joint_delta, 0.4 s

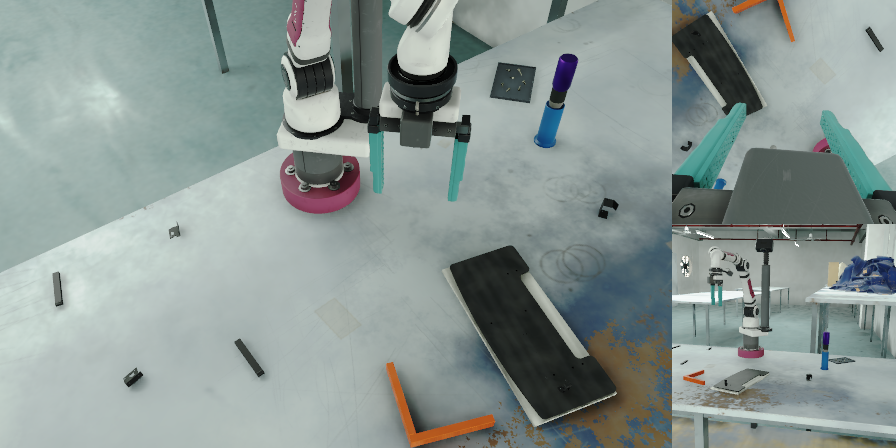R joints -35 18 70 -37 113 -2, 329 228 364, 0 1 -100, 0 -100 -1, 80. Camera 812 264 857, -63 -18 -76, -21 98 -6

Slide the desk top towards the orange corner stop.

R462529557603385627500
